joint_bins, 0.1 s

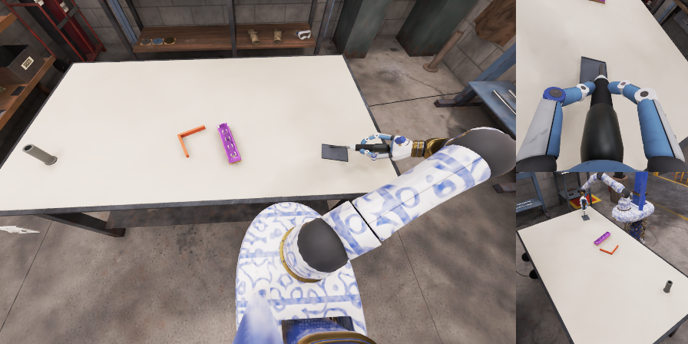R joints 67 58 9 76 42 87 -45, 435 -301 83, 42 77 -48, 86 -51 -6, 23, tips 0 -20 146, 16 9 146, -17 9 147. Torso joints 454. Base. Camera 5 147 700, 48 -2 -88, -5 -100 0

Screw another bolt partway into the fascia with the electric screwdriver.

122 113 126 139 125 118 132 15 128 128 128 128 128 128 128 128 128 128 128 128 128
